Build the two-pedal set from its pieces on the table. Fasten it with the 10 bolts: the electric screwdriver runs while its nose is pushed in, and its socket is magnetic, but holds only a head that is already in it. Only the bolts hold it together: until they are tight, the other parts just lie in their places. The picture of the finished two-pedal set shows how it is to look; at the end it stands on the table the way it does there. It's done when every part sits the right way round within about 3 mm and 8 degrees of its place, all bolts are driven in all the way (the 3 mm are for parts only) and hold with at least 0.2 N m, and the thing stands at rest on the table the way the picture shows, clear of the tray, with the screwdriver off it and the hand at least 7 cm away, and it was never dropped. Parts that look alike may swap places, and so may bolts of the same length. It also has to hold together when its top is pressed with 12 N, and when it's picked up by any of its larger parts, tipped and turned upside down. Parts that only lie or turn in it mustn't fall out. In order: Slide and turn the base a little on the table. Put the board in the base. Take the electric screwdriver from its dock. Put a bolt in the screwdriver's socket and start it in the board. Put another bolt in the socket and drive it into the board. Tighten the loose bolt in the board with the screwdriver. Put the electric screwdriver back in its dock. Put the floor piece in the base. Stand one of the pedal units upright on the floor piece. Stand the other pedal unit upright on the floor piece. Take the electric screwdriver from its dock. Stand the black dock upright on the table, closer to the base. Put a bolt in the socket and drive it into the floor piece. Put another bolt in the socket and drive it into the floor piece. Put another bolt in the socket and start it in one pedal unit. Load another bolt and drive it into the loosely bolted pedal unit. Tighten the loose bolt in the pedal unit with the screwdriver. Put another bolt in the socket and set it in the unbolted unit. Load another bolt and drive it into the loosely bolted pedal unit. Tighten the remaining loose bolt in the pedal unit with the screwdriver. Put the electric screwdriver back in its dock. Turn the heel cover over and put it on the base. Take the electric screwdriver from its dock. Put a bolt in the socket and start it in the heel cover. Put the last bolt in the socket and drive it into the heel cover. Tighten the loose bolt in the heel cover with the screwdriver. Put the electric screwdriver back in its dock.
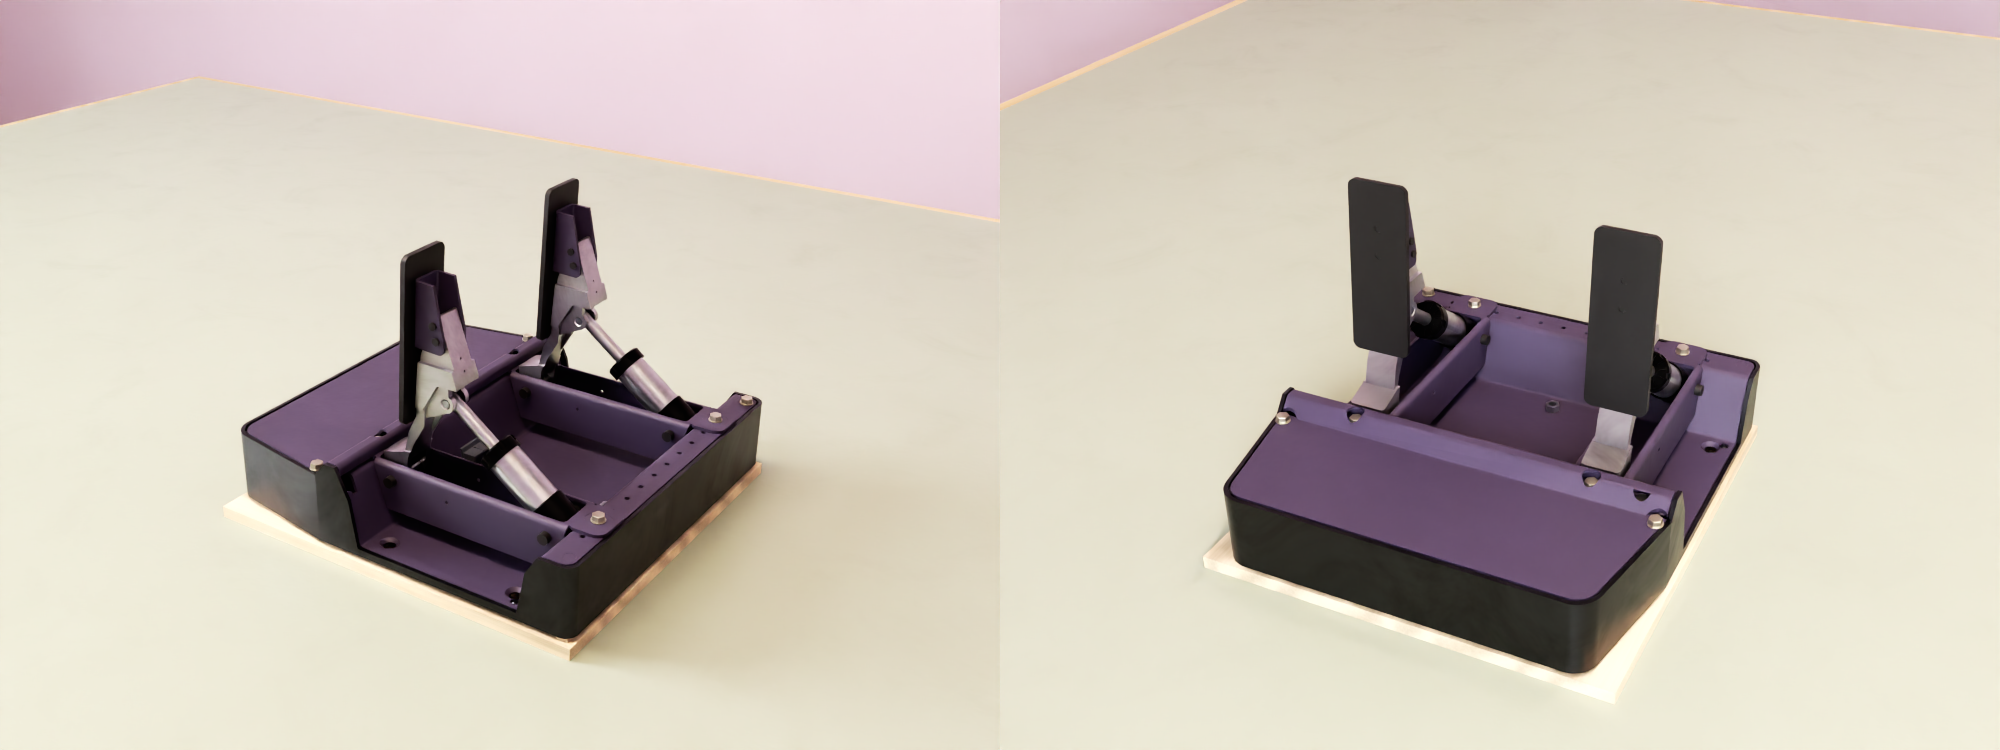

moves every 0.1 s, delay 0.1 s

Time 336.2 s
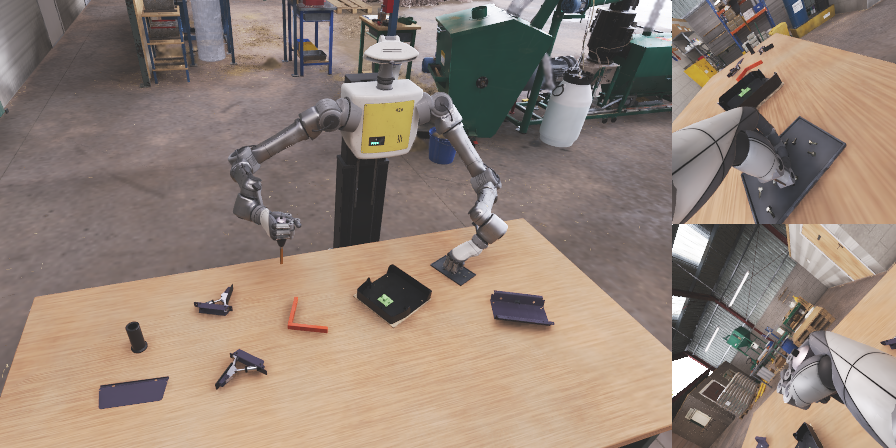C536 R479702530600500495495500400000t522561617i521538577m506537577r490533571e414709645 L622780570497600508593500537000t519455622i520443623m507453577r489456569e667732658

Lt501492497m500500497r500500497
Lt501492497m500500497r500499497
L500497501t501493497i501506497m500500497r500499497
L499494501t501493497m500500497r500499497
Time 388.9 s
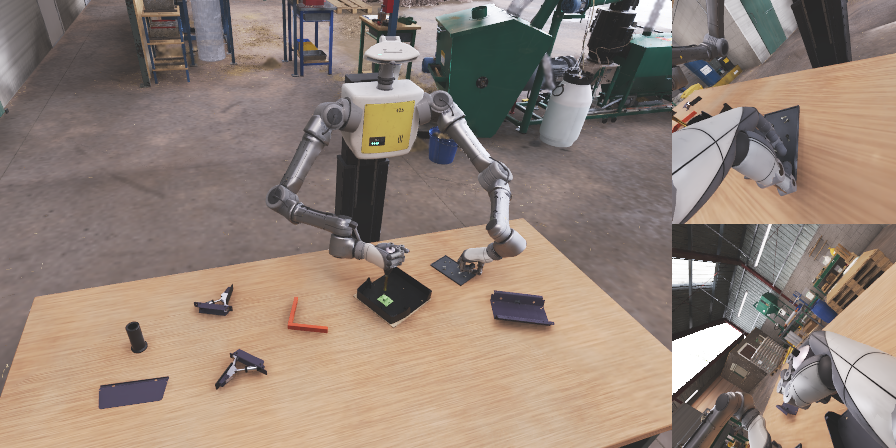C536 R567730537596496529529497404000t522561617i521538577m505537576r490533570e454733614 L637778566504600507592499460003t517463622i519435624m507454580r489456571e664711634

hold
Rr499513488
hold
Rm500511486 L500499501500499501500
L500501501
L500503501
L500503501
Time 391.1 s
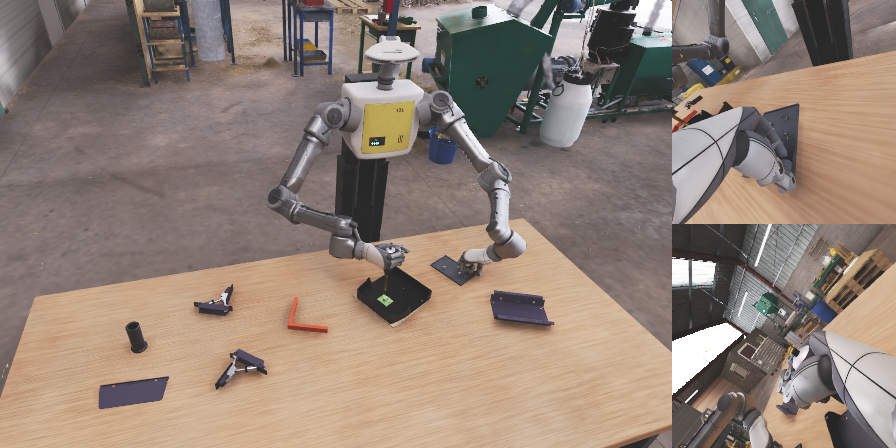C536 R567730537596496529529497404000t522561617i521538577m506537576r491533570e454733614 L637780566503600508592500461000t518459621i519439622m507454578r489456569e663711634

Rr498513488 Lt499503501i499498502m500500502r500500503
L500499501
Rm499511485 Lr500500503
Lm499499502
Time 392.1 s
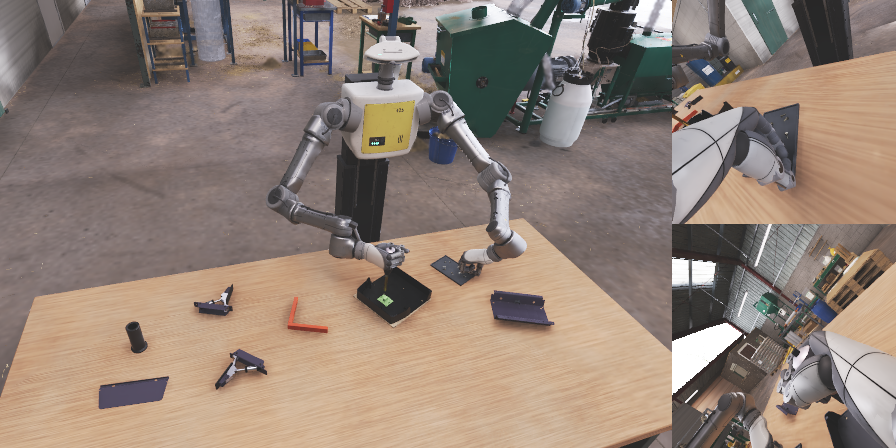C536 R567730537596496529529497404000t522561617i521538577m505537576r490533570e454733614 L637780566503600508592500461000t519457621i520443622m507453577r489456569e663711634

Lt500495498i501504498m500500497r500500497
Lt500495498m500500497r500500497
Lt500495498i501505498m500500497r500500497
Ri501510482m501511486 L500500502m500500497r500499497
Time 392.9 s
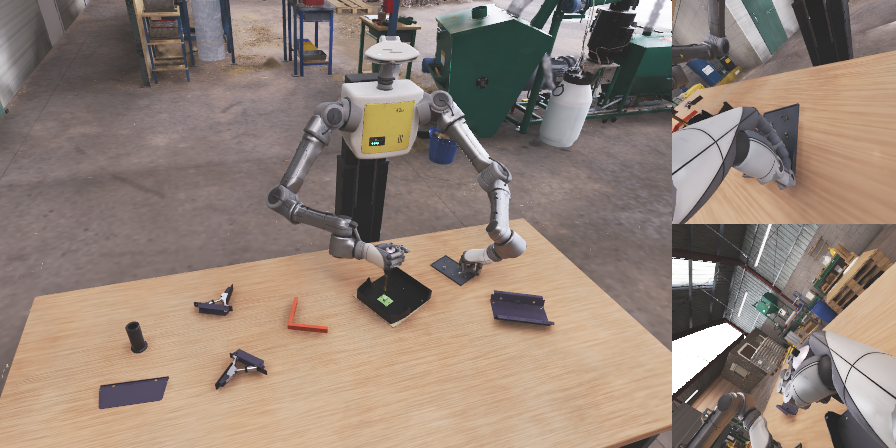C536 R567730537596496529529497404000t522561617i521538577m506537576r490533570e454733614 L637780566503600508592500461000t519457621i520443622m507453569r489455562e663711634

Lt500494498m500499499r500498499e484518501
Lt500494498i500505498
Lt500495498
L500495501t500495498i501504498
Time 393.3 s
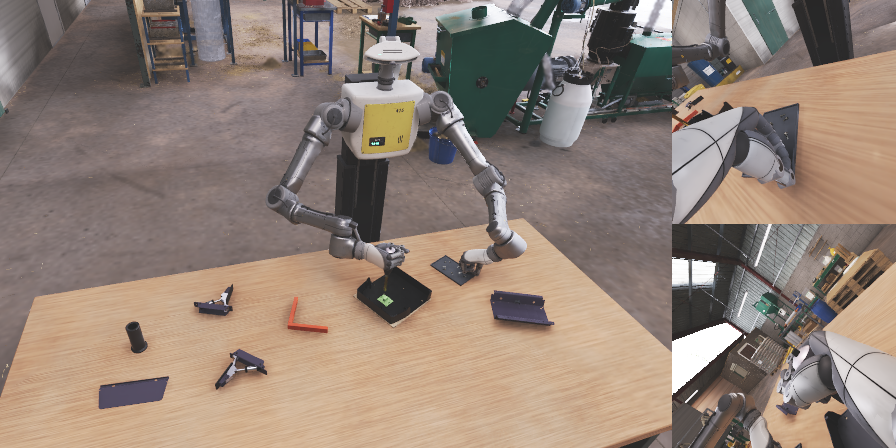C536 R567730537596496529529497404000t522561617i521538577m506537576r490533570e454733614 L637780566503600508592500461000t519456622i520444622m507452568r489453560e660716635

Rm500511485 L500492501t500496498
L501490501t500496498
Rr500513488 L500489501t500496498
L500492501t500496499i500503499
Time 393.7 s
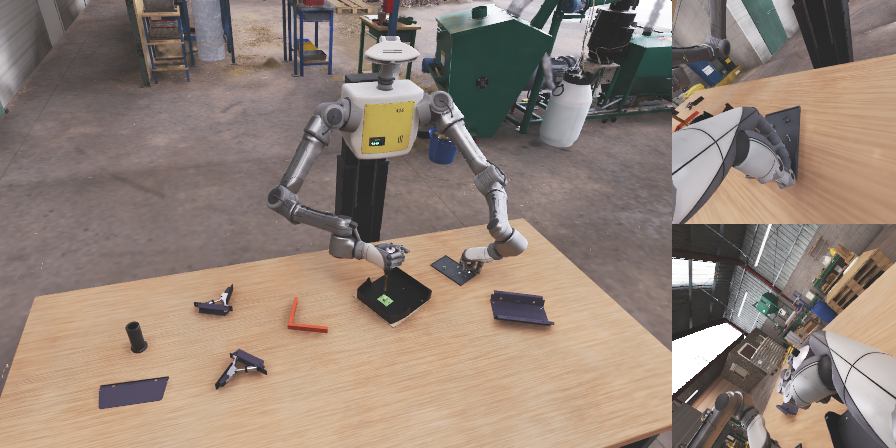C536 R567730537596496529529497404000t522561617i521538577m506537576r490533570e454733614 L637777566503600508592500461000t519456622i520444622m507452568r489453560e661715635

Lt500496499
L500499502t500497499
Lt500497498
Lt500497498
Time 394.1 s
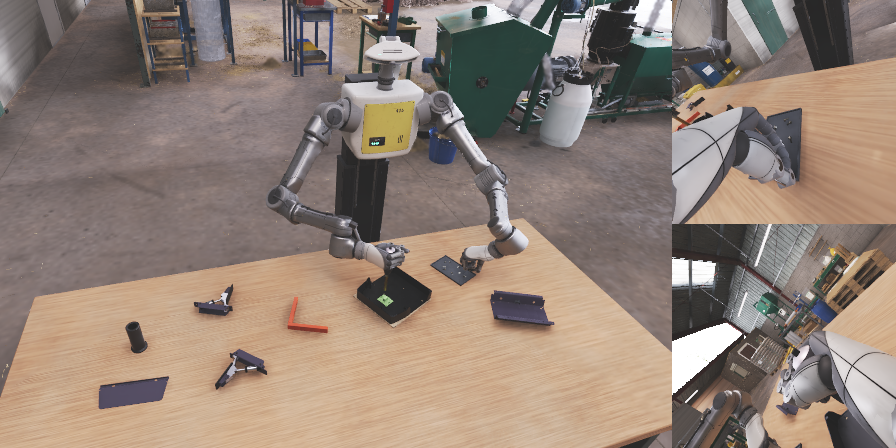C536 R567730537596496529529497404000t522561617i521538577m506537576r491533570e454733614 L637776566503600508592500461000t519456622i520444623m507452568r489453560e662715635

Rr499513488 Lt500497498
hold
Rm499511486 Lt500496499
Lt500496499
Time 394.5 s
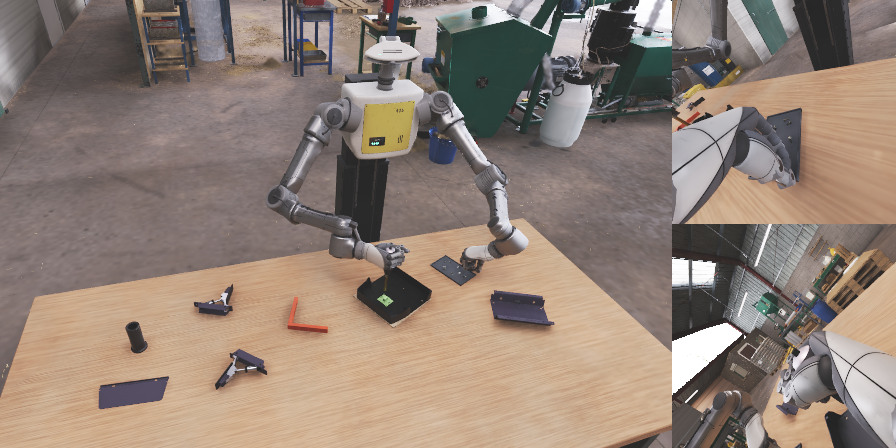C536 R567730537596496529529497404000t522561617i521538577m506537576r491533570e454733614 L637776566503600508592500461000t519456622i520444623m507452568r489453560e662715635

Lt500496499
Rr498513487 L500498501t500497498
L499496501499500500500t500497498
L498493501498500501500t500497498
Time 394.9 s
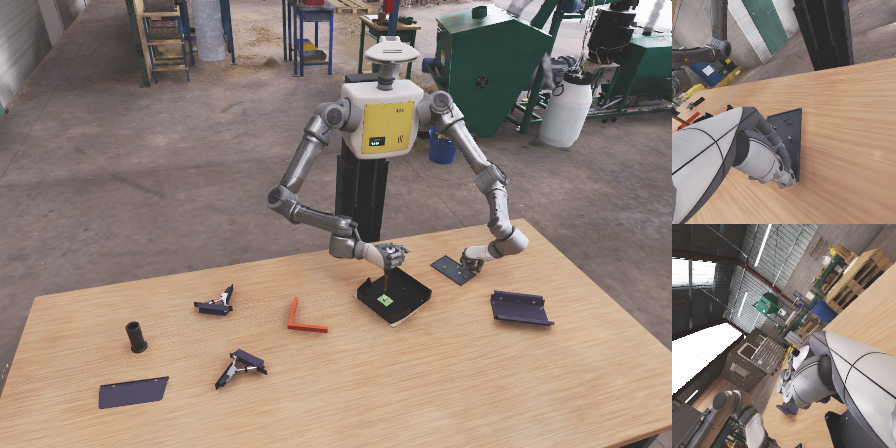C536 R567730537596496529529497404000t522561617i521538577m505537576r490533570e454733614 L637776566503600508592500461000t519456622i520444623m507452568r489453560e662715635

R500498501m500511486 L497490499495499502500t500496499
L495488497492499504500t500496499
L492487495489499506500t500496499
R500499501 L489488493486499508500t500497498
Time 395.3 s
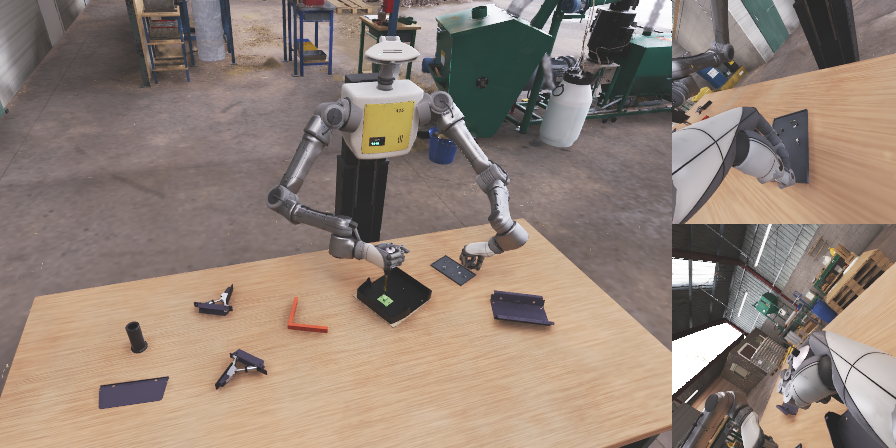C536 R567729537596496529529497404000t522561617i521538577m506537576r490533570e454733614 L635772565499600499592501462000t519456622i520444623m507452568r489453560e664716638

Rr499513488 L489489492484499508500t500497498
Rm501511486 L489490493483499508500t500497498
L489490493483499509500t500497498
L489490492483500509500t500496499i501504499
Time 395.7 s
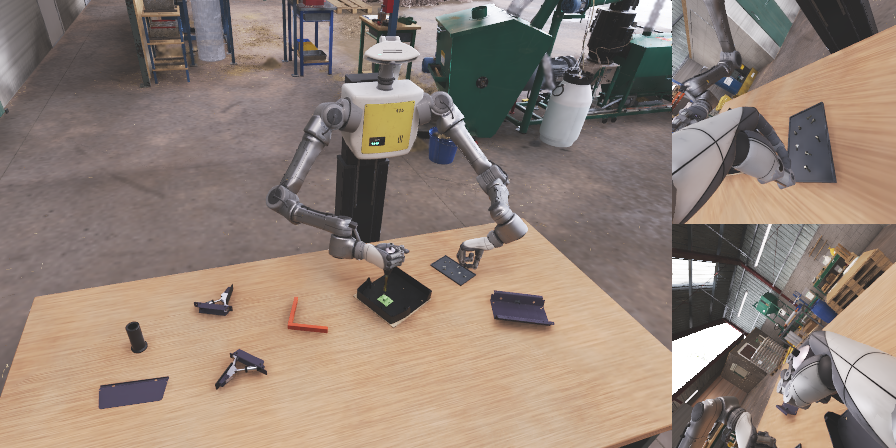C536 R567730537596496529529497404000t522561617i521538577m506537576r490533570e454733614 L629767560487596477593503463000t519456622i520444623m507452568r489453560e667720644

L489490492483500508500t500495499
R501498501 L489490491483500508500t500495498
R504495502499499501500 L489490491483500508500t500496498
R509490503499497501500 L488491491483501508500t500496498
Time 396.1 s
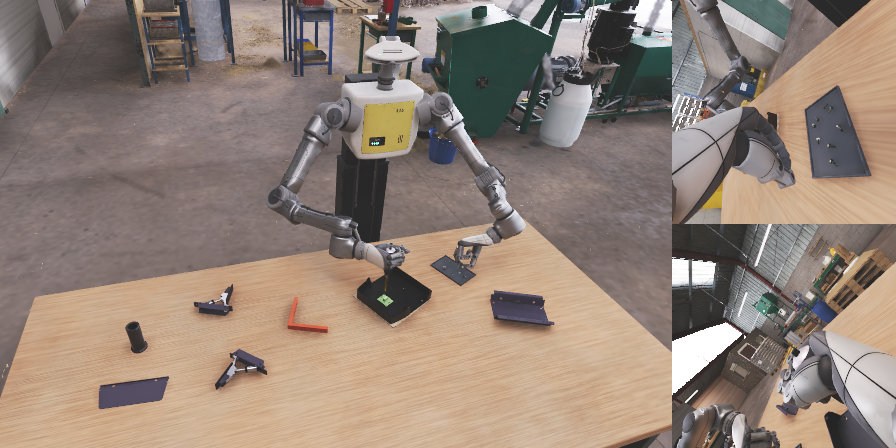C536 R567729537596496529529497404000t522561617i521538577m506537576r490533570e454733614 L624763555475586455592506462000t519456622i520444623m507452568r489453560e668726651

R518483504499494501500e510489482 L488491491483501508500t500496498
R526477505500491501500 L489491491483501507500t500496498
R533471506499488502500m500511486 L489491492483501507500t500496498
R538469507499487502500 L489491492482501507500t500496498
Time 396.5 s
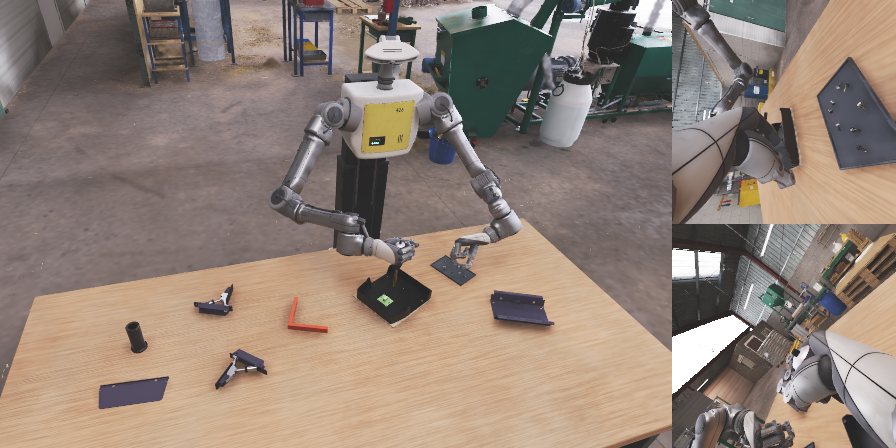C536 R575722538592497539539497408000t522561617i521538577m506537576r490533570e458730608 L619758551466569437591507459000t519456622i520444623m507452568r489453560e665731655

R540466507499486501500 L489491492482502507500t500496498i500504497
R541465507499486501500r500513488e537481469 L488491491482502507500t500496499
R540464508499486501500 L487491491483502507500t500496499
R539465510500487501500 L487491491483502506500t500496499
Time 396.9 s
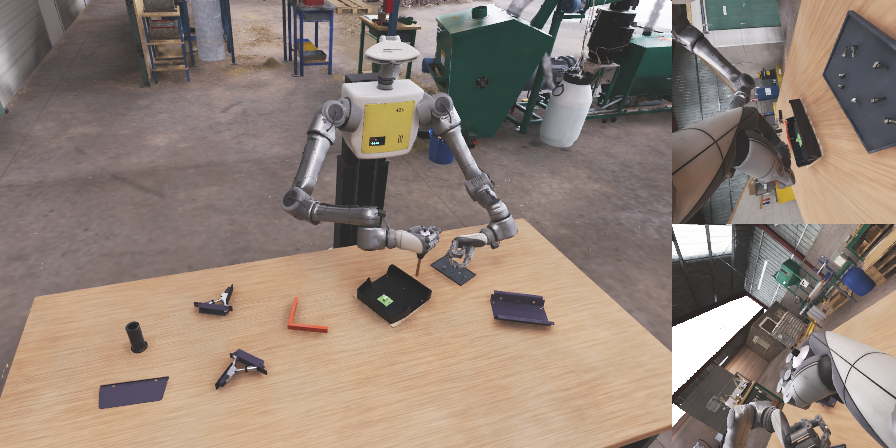C536 R594707541581497559559496419000t522561617i521538577m506537576r491533570e475722592 L613754546456545422589507454000t519456622i520444623m507452568r489453560e659737658

R540465510500487501500 L488492492484502505500t500496499
R540467509500487501500 L489494493487502504500t500496498
R536470508499488501500e544476481 L493495495490501503500t500496498
R530474508499490501500r499513487 L496496497494501502500t500496498
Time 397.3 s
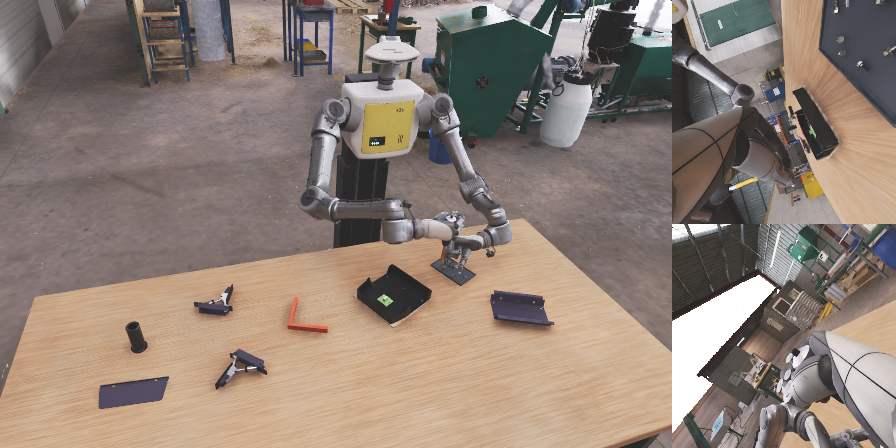C536 R608695544570497572572497430000t522561617i521538577m506537576r491533570e488716585 L608750542452527417587504451000t519456622i520444623m507452568r489453560e654740657

R520480506500493501500m499511486 L498497500497500501500t500496498
R512486504500495501500 Lt500496498
R505493502r498513488 L499499501t500496498
Lt500496498
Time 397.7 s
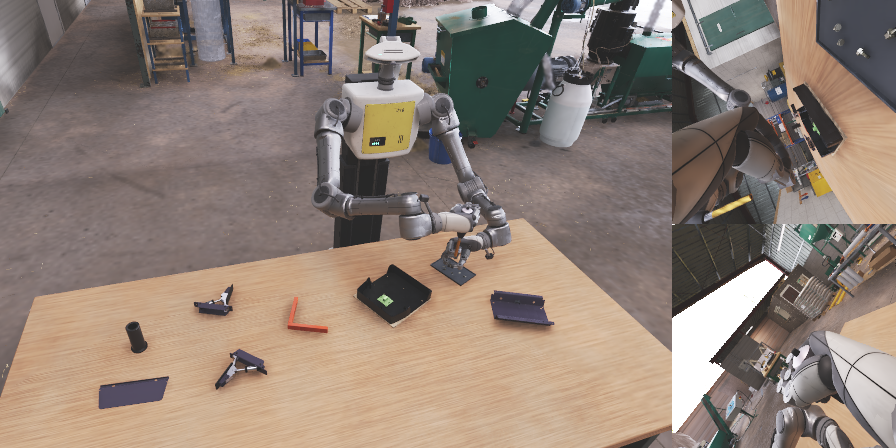C536 R616688546562497579579498438000t522561617i521538577m505537576r490533570e500708580 L608750542451523416587503451000t519456622i520444623m507452568r489453560e653741657

Lt500496498
Lt500496498
R499498502m500511486 Lt500496499
R499498502499500500500 Lt500496499
Lt500496498
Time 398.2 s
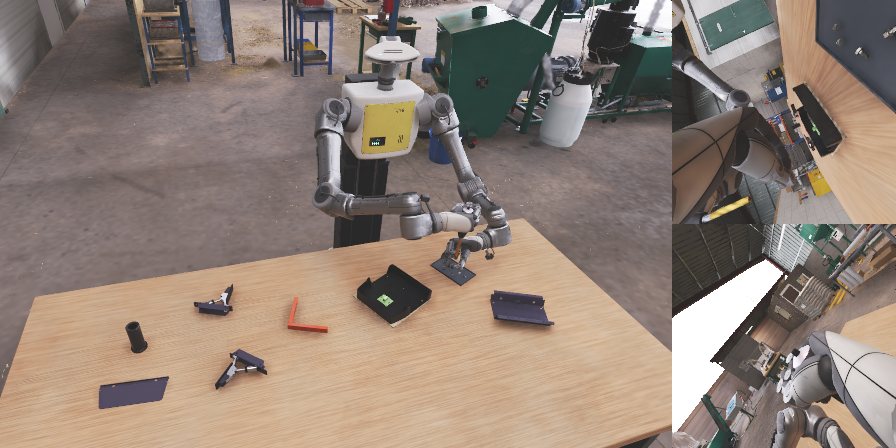C536 R616689546562497578578498438000t522561617i521538577m505537576r490533570e500708580 L608750541451523416587503451000t519456622i520445623m507452568r489453560e653741657

Lt500496498
Rr499513488 Lt500496498
Lt500496499
Rm501511486 Lt500496499
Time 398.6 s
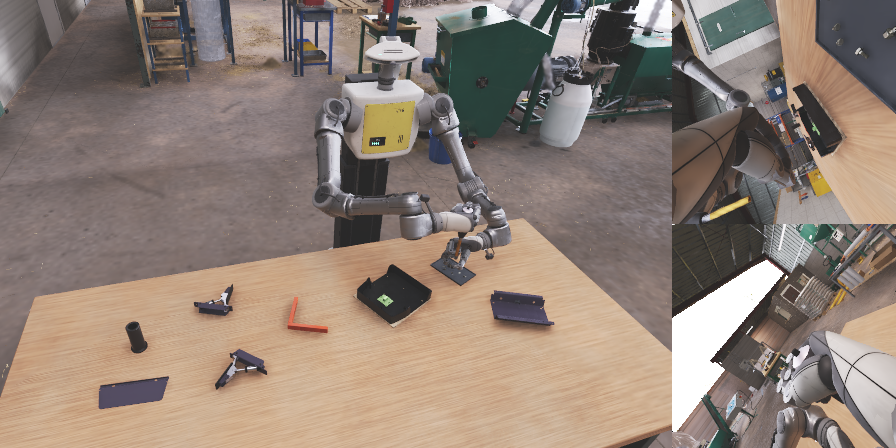C536 R616689546562497578578498438000t522561617i521538577m506537576r490533570e500708580 L608750541451523416587503451000t519456622i520445623m507452568r489453560e653741657

Lt500496498
Lt500496498
Lt500496498
Lt500496499
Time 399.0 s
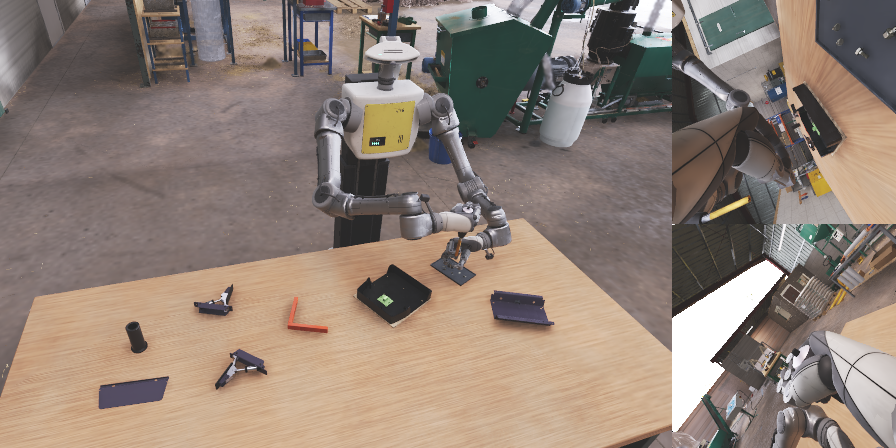C536 R616689546562497578578498438000t522561617i521538577m506537576r490533570e500708580 L608750541451523416587503451000t519456622i520444623m507452568r489453560e653741657

Lt500496499
Lt499496499
Rm500511486 Lt499496498
Lt499496498
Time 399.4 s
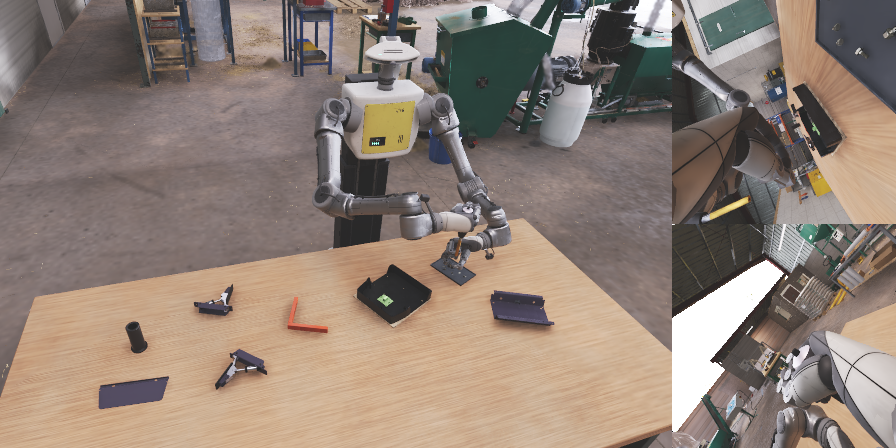C536 R616689546562497578578498438000t522561617i521538577m506537576r490533570e500708580 L608750541451523416587503451000t519456622i520444623m507452568r489453560e653741657

Lt499496499
Lt499496499
Lt499496499
Lt499496498
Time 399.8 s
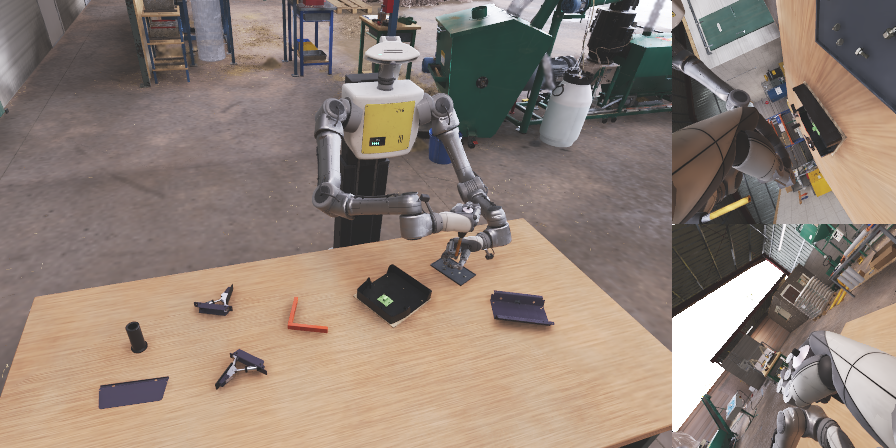C536 R616689546562497578578498438000t522561617i521538577m506537576r490533570e500708580 L608750541451523416587503451000t519456622i520444623m507452568r489453560e653741657

Lt499496498
Lt499497498
Lt499496499
Lt499496499
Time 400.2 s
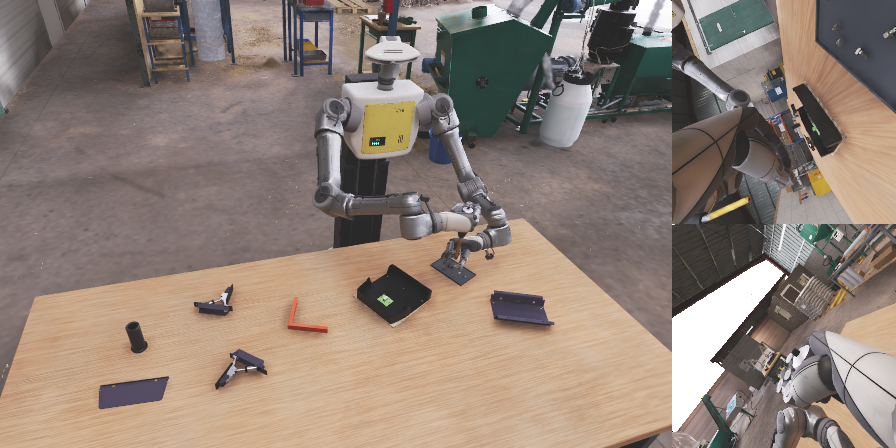C536 R616689546562497578578498438000t522561617i521538577m506537576r490533570e500708580 L608750541451523416587503451000t519456622i520444623m507452568r489453560e653741657

Lt499496499
Lt499496498
Lt499497498
Ri502510482m499511486 Lt499497498
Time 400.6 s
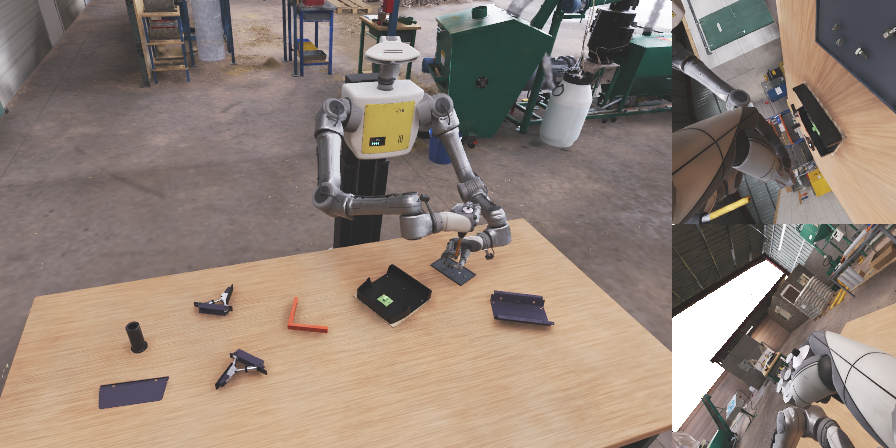C536 R616689546562497578578498438000t522561617i521538577m506537576r490533570e500708580 L608750541451523416587503451000t519456622i520444623m507452568r489453560e653741657

Lt499496499
Lt499496499
Lt499496499
Lt499496499
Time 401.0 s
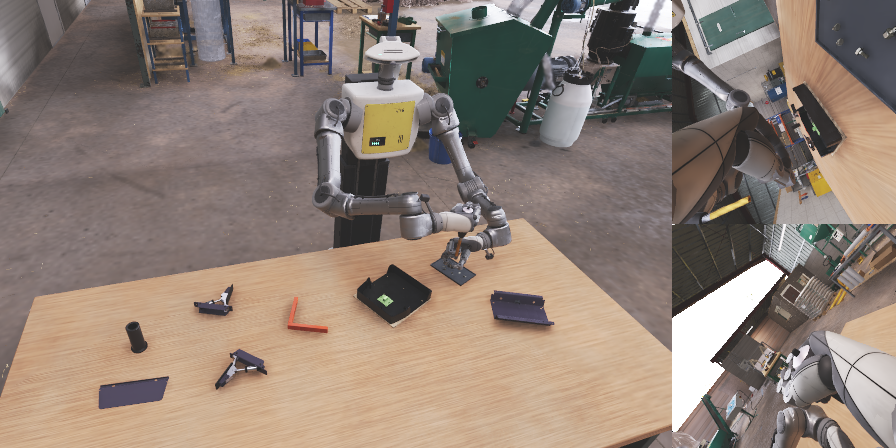C536 R616689546562497578578498438000t522561617i521538577m505537576r490533570e500708580 L608750541451523416587503451000t519456622i520444623m507452568r489453560e653741657

Rm500511486 Lt499496499
Lt499496498
Lt499497498
R499499502499500500500 Lt499497498
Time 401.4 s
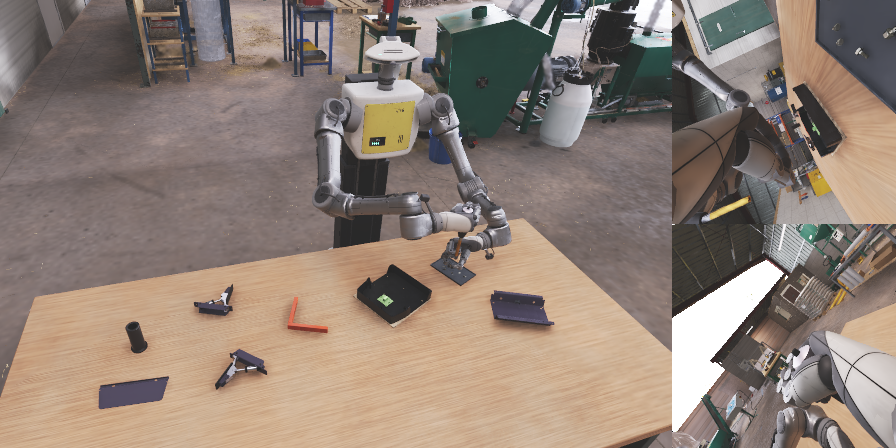C536 R616689546562497578578498438000t522561617i522538577m506537576r490533570e500708580 L608750541451523416587503451000t519456622i520444623m507452568r489453560e653741657

R499501505499499500500i501510482 Lt499496499
R499505509499498500500 Lt499496499
R498510513499496500500 Lt499496499
R498515516499494500500r500513488 Lt499496499
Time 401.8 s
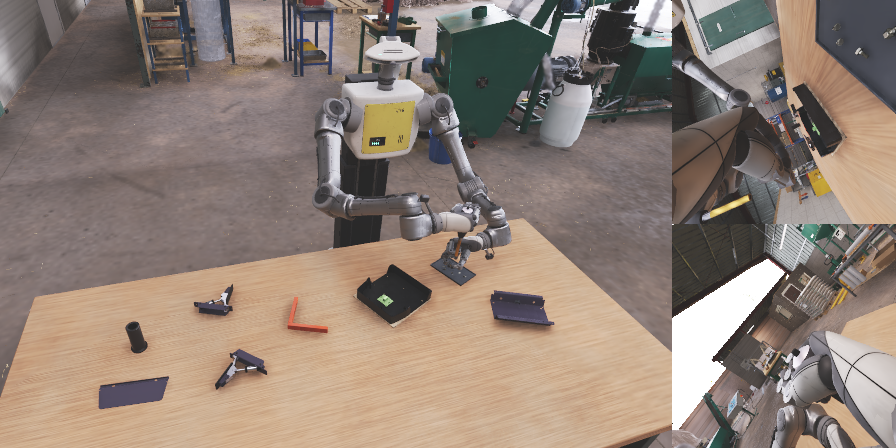C536 R616690548560497580580497440000t522561617i521538577m506537576r490533570e501711581 L608750541451523416587503451000t519456622i520444623m507452568r489453560e653741657

R498520517499493500500 Lt499496498
R498521517499493500500 Lt499497498
R498518514499495501500r499513488e505505504 Lt499497498
R498513509499497501500m501511486 Lt499496499
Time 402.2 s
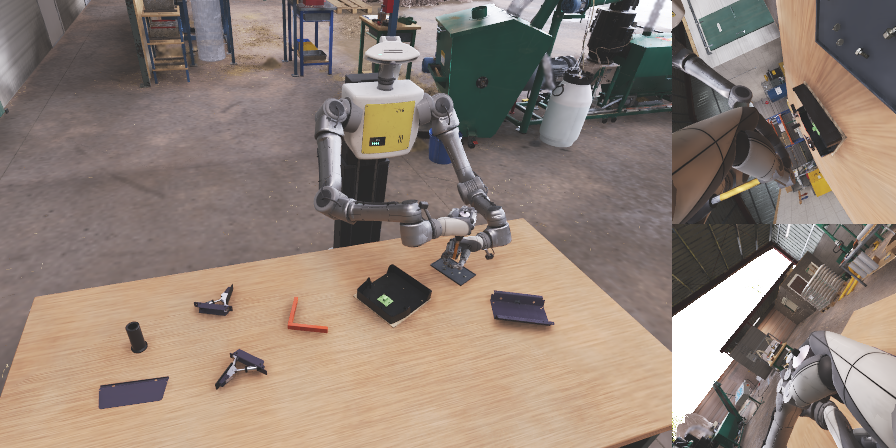C536 R616698554553496584584496446000t522561617i521538577m506537576r491533570e502714583 L608750541451523416587503451000t519456622i520444623m507452568r489453560e653741657

R498507504 Lt499496499
R499504502 Lt499496499
Lt499496499
Lt499496499
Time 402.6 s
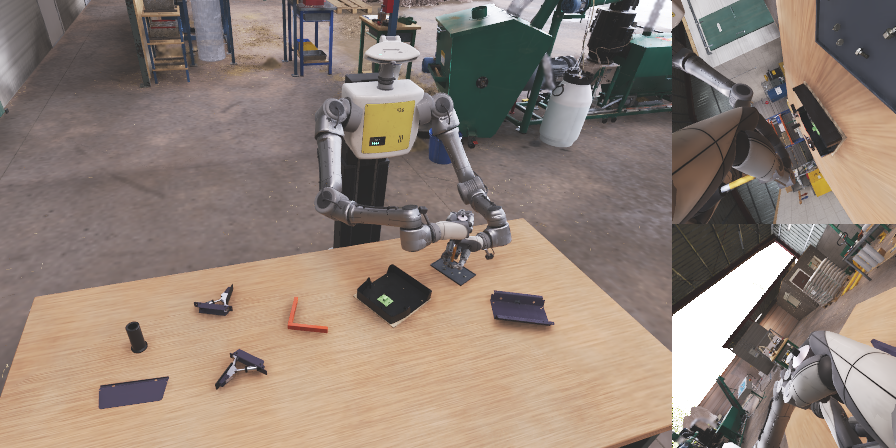C536 R615703556551497586586497449000t522561617i521538577m506537576r491533570e502716584 L608750541451523416587503451000t519456622i520444623m507452568r489453560e653740657

Rm500511486 Lt499497498
Rr498513488 Lt498497498
Lt498497498
Lt499496499
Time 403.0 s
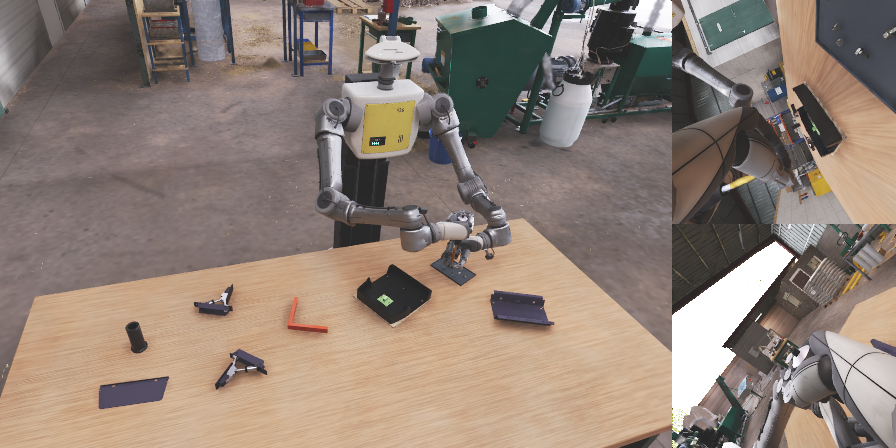C536 R616703556551497586586497449000t522561617i521538577m506537576r490533570e503716584 L608750541451523416587503451000t519456622i520444623m507452568r489453560e653740657

Lt499496499
Lt499496499
R499499502 Lt498496499
Lt498496499
R499499501499500500500 Lt498497498
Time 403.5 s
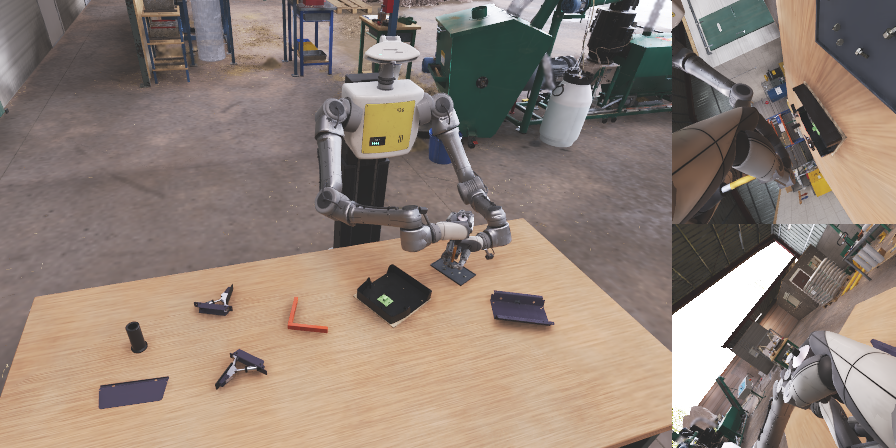C536 R615703556551497586586497449000t522561617i521538577m506537576r490533570e503716584 L608750541451523416587503451000t519455622i520444623m507452568r489453560e653740657

Ri500511483m499511486 Lt498497498
Lt498497498
Lt498496499
Lt498496499
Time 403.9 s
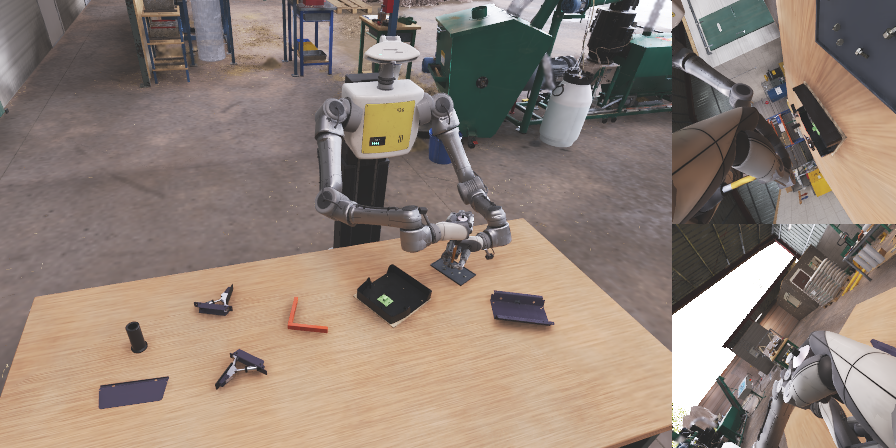C536 R615703556551497586586497449000t522561617i521538577m505537576r490533570e503716584 L608750541451523416587503451000t519456622i520444623m507452568r489453560e653740657

Rr499513488 Lt498496499
Ri501510482m500511486 Lt498496499
Lt498496498
Lt498497498
Lt498497498
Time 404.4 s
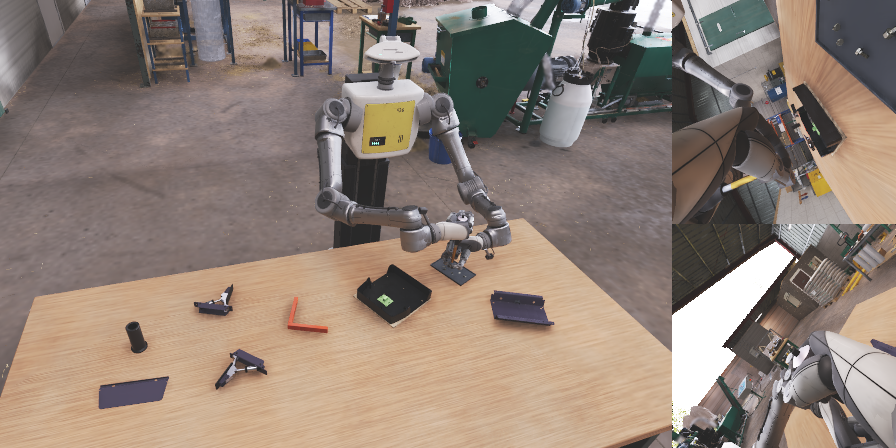C536 R615703556551497586586497449000t522561617i521538577m506537576r490533570e503716584 L608750541451523416587503451000t519456622i520444623m507452568r489453560e653740657

Rm501511486 Lt498496499
L500496501t498496499
Ri502510482 L500493501t498496499
L499491501t498496499
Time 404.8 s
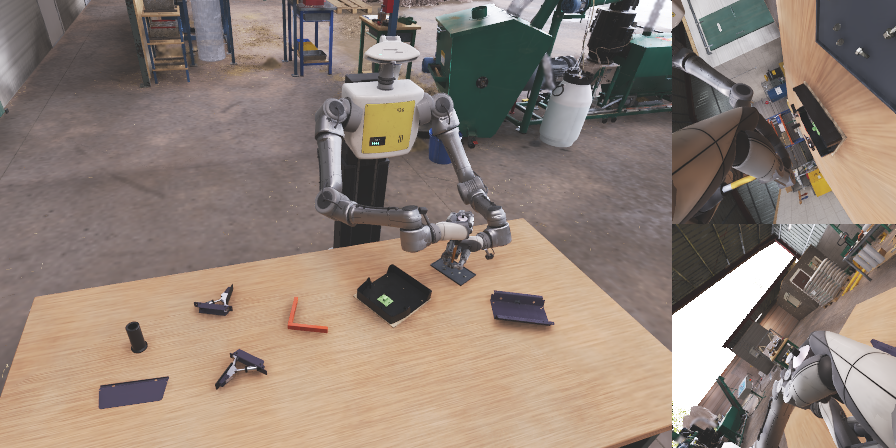C536 R615703556551497586586497449000t522561617i521538577m506537576r490533570e503716584 L608750541451523416587503451000t519456622i520444623m507452568r489453560e653740657

L499491501t498496498
Rr499513488 L499493501t498497498
Lt498497498
Lt498496499i501505498
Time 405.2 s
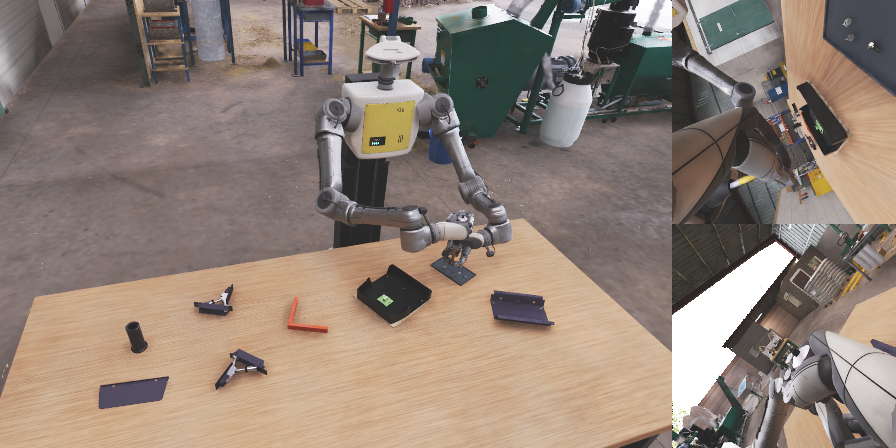C536 R615703556551497586586497449000t522561617i521538577m506537576r490533570e503716584 L608747541451523416587503451000t519456622i520444623m507452568r489453560e654740657

Lt498495499
Rm500511486 Lt498495499
Lt498495498m500500501
Ri501510482 Lt498496498r500501501
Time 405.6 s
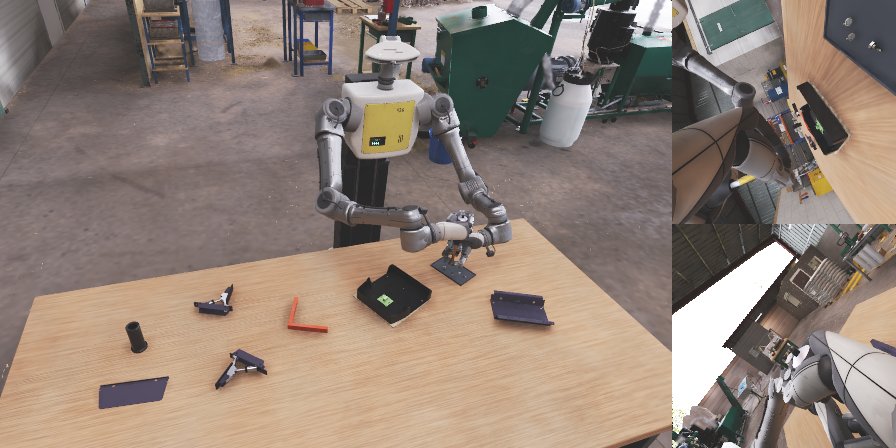C536 R615703556551497586586497449000t522561617i521538577m506537576r490533570e503716584 L608746541451523416587503451000t519456623i520445623m507452568r489453560e654740657

Lt498496498m500500502
L500499501t498496498r500501501
Lt498495498r500500501
L500499501t498495498
L500500501t498495498
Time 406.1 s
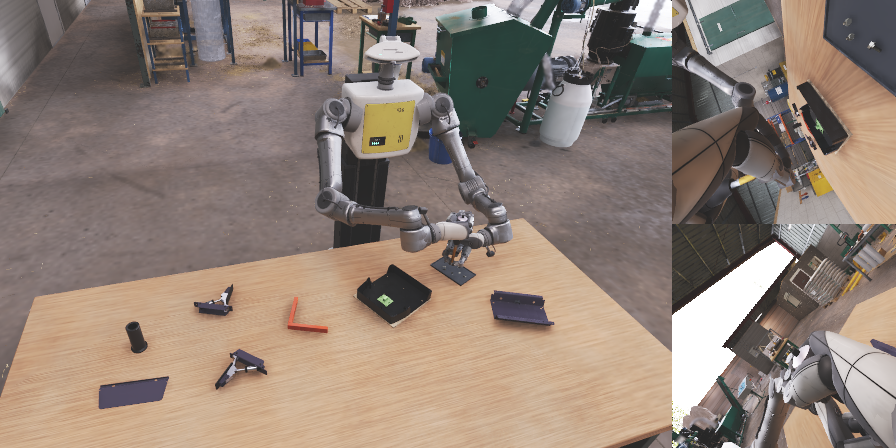C536 R615703556551497586586497449000t522561617i521538577m506537576r490533570e503716584 L608747541451523416587503451000t519456622i520445623m507452570r489454562e654740656

Lt498495498
Rm499511486 Lt498495498
Lt498495498
Lt498495498
Lt498495498
Lt498495498
Lt498495498
Rm500511486 L499498501t498495498
L499497501t498495498
L499497501t498495498
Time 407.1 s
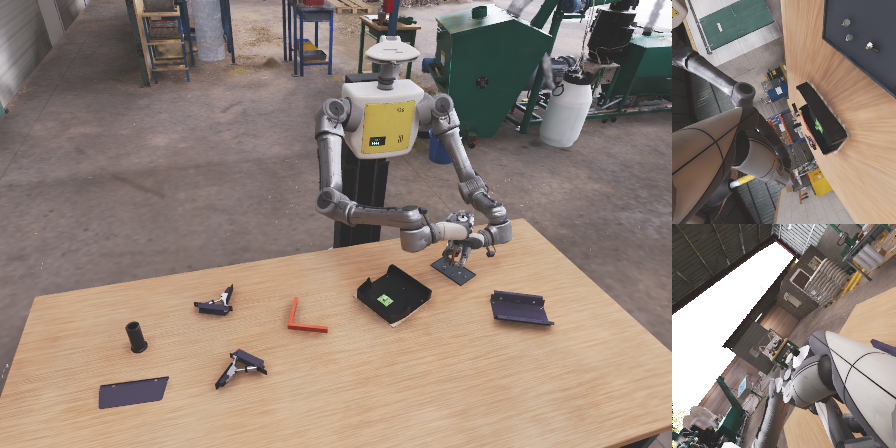C536 R615703556551497586586497449000t522561617i521538577m506537576r490533570e503716584 L608747541451523416587503451000t519456622i520445623m507452570r489454562e654740656

L499497501t498495498
L498497502500495500500t498495498
L498498502500489500500t498495498
L499499502500495500500t498495498
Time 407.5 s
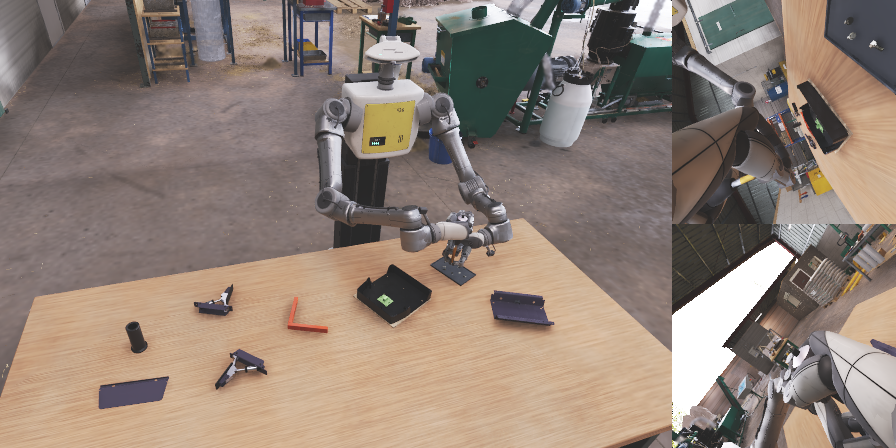C536 R615703556551497586586497449000t522561617i521538577m506537576r490533570e503716584 L608746541455523414589503455000t519456623i520445623m507452570r489454562e653742660

Rm501511486 L500498501499507500500t498495498
R500498501 L502498499500515500500t498495498
L502499499500516500500t498495498
Ri500511483 L500498500500506500500t498495498
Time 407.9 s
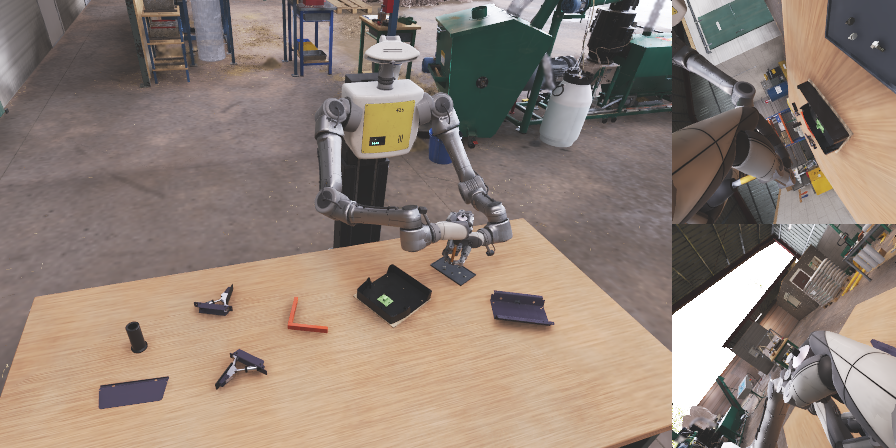C536 R616703556551497586586497449000t522561617i521538577m506537576r490533570e503716584 L608746541447523418584503446000t519456623i520445623m507452570r489454562e655737653

L498497502500494499500t498495498
L498496503500491499500t498495498i501505497
L499497503t498495498m500500499r500500499
Ri501510482m500511486 Lt498495498
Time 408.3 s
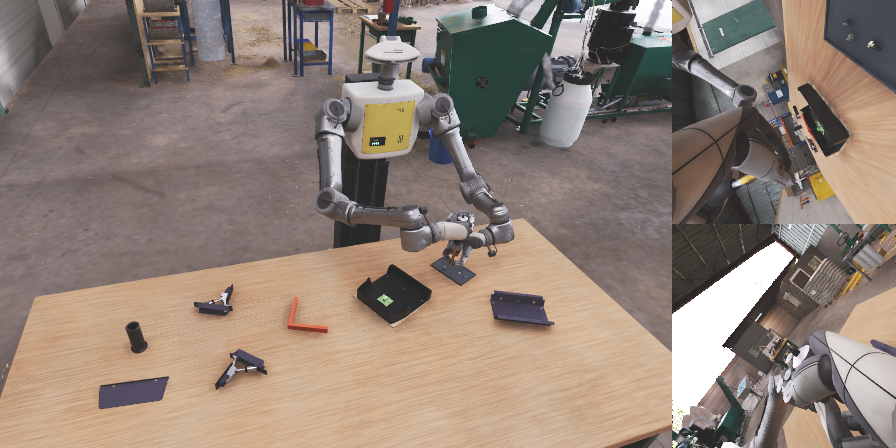C536 R616703556551498586586496449000t522561617i521538577m506537576r490533570e503716584 L608745542451524416587502450000t519456623i520445623m507452570r489454562e654739656

Lt498495498
Lt498495498
Lt498495498
Lt498495498
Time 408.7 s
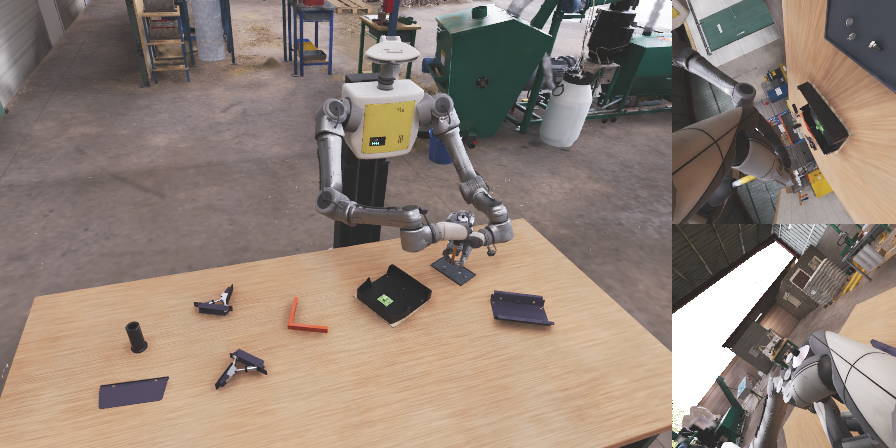C536 R616703556551497586586497449000t522561617i521538577m506537576r490533570e503716584 L608746541451524416587503450000t519456623i520445623m507452569r489454561e654739656

Lt498495498
L499501501t498495498
L500503501t498495498
L500504501t498496498
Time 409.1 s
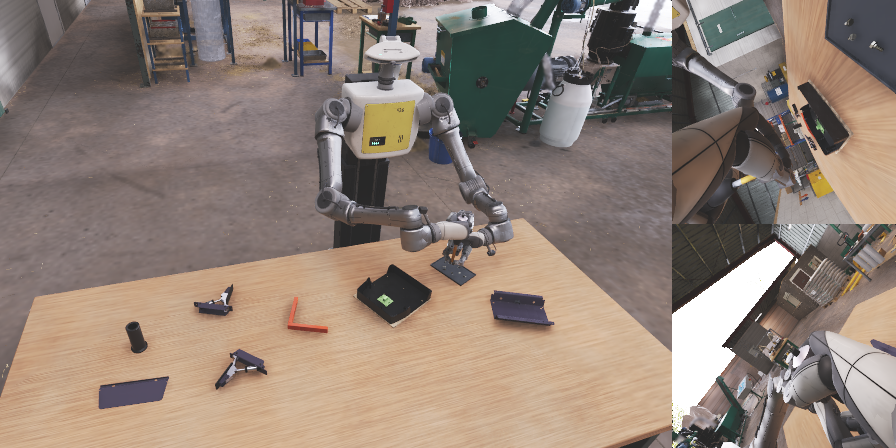C536 R616703556551497586586497449000t522561617i521538577m506537576r490533570e503716584 L608746541451523416587503450000t519456623i520445623m507452569r489454561e654739656

L499504501t498496498i500504498m500500501r500500501
L499504501t498496498
L499504501t500496498
Ri502510482
